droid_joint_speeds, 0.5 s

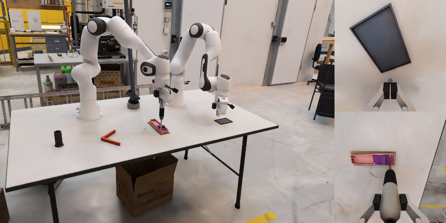R joints 47 11 -7 125 4 43 -53, 491 -1 210, 1 3 -100, 100 1 1, 30. L joints -44 19 27 146 -19 20 -114, 490 461 61, -2 -4 -100, 92 -40 0, 2. Camera 1811 -700 746, -81 45 -37, 47 88 5

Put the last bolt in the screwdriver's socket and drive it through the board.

[0.00, 0.00, 0.00, 0.00, 0.00, 0.00, 0.00, 0.75, 0.14, -0.07, 0.16, -0.10, 0.62, 0.44, 0.81, 1.00]
